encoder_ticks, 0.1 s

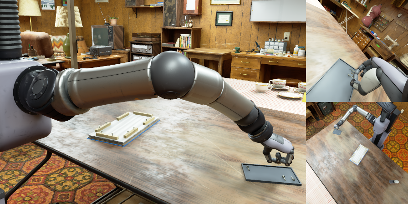R joints 147 69 3 83 65 40 -82, 502 -553 47, 25 3 -97, 39 -92 7, 0, tips 15 34 90, 16 45 91, 6 37 59, -8 34 53. Torso joints 653. Base. Camera -302 -734 438, 76 59 -27, 62 -79 1
3720,2833,2080,2996,2786,2499,1117,0,15,34,90,16,45,91,6,37,59,-8,34,53,653,0,0,2048

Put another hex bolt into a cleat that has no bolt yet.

3742,2833,2072,2999,2798,2509,1101,1,15,34,90,16,43,92,6,37,59,-8,34,53,653,0,0,2048
